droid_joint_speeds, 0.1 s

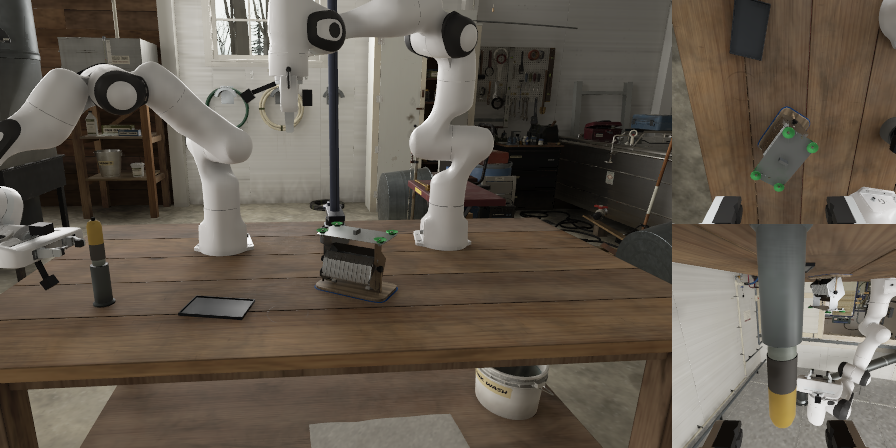R joints -49 47 -14 100 55 118 -160, 422 -658 133, 26 97 0, -97 26 0, 54. L joints 16 10 44 98 -7 75 -29, 397 -143 408, -1 0 -100, -100 0 1, 54. Camera 1491 -138 473, -96 9 -27, 9 100 1

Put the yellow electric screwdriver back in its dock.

done
